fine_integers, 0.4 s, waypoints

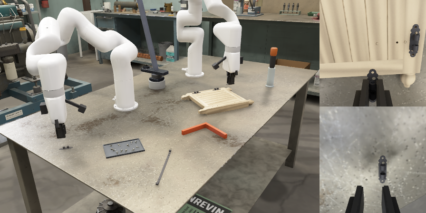R 140 -762 73, 0 0 -100, 77 -64 0, 22. L 441 81 104, 0 0 -100, -82 57 0, 9. Camera 1088 -1303 596, -58 71 -39, 78 62 -3
13955,-76183,7305,28434,13273,-4,2235,44086,8134,10390,-14593,27815,-34,858

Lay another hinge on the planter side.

13948,-76183,7309,28441,13274,8,2236,46449,-8083,9731,-15227,27460,-30,0
